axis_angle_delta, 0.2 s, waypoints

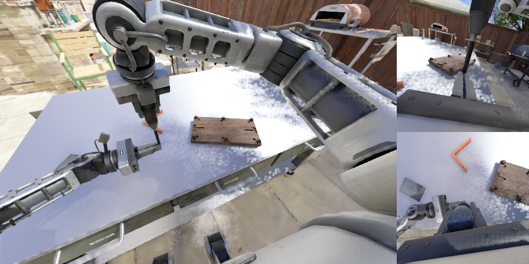R 444 16 253, 32 7 -95, 20 -98 0, 34. L 439 24 106, 17 -98 -6, -99 -17 0, 3. Base. Head -18 45. Camera 118 -24 468, 67 -21 -71, -30 -95 0

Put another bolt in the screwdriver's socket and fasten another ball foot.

right position: 0.0 0.0 -0.1; rotation: -0.96 -0.22 -0.19 0.2; gripper: 2.4
left position: 0.0 0.0 0.2; rotation: -0.97 -0.23 0.13 0.6; gripper: 0.5
base: 0.0 0.0 0.0
